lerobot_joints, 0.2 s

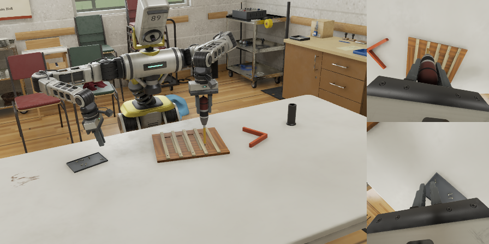R joints 94 85 -99 118 -83 80 -34, 349 -338 79, 0 19 -98, 91 -41 -8, 13. L joints 114 14 -110 69 -63 86 36, 518 62 202, 0 0 -100, -25 -97 0, 36. Torso joints 314. Base. Camera 1743 -519 734, -85 34 -39, 39 92 -5
{"right_j1.pos": 93.9, "right_j2.pos": 84.9, "right_j3.pos": -98.7, "right_j4.pos": 117.6, "right_j5.pos": -82.6, "right_j6.pos": 79.6, "right_j7.pos": -33.8, "right_grip.pos": 12, "left_j1.pos": 113.9, "left_j2.pos": 13.6, "left_j3.pos": -109.6, "left_j4.pos": 69.3, "left_j5.pos": -63.3, "left_j6.pos": 86.3, "left_j7.pos": 36.2, "left_grip.pos": 33, "t1.pos": 313.9, "forward.pos": 0.0, "left.pos": 0.0, "turn_left.pos": 0.0}

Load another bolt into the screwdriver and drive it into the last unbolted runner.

{"right_j1.pos": 92.8, "right_j2.pos": 89.2, "right_j3.pos": -98.0, "right_j4.pos": 116.3, "right_j5.pos": -88.6, "right_j6.pos": 83.5, "right_j7.pos": -34.0, "right_grip.pos": 11, "left_j1.pos": 113.2, "left_j2.pos": 13.9, "left_j3.pos": -109.9, "left_j4.pos": 70.2, "left_j5.pos": -64.1, "left_j6.pos": 85.1, "left_j7.pos": 36.6, "left_grip.pos": 0, "t1.pos": 314.0, "forward.pos": -0.1, "left.pos": 0.0, "turn_left.pos": 0.0}
